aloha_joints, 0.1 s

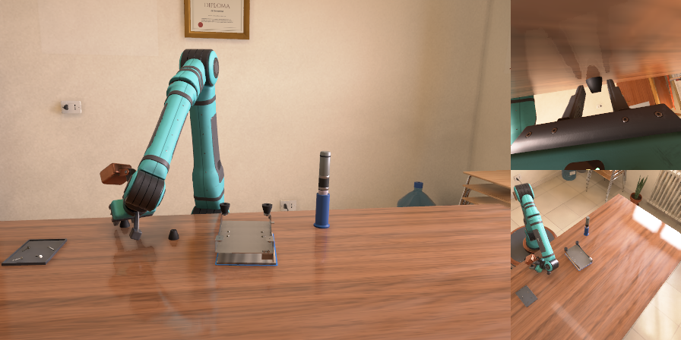R joints 47 7 122 -35 95 147, 273 -409 20, -82 4 -57, -5 -100 0, 40. Base. Camera 1427 -802 418, -78 58 -21, 59 80 2
[0.816, 0.126, 2.133, -0.604, 1.654, 2.573, 0.37, 0.000, 0.000, 0.000]

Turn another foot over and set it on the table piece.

[0.816, 0.129, 2.135, -0.602, 1.649, 2.576, 0.37, 0.000, 0.000, 0.000]
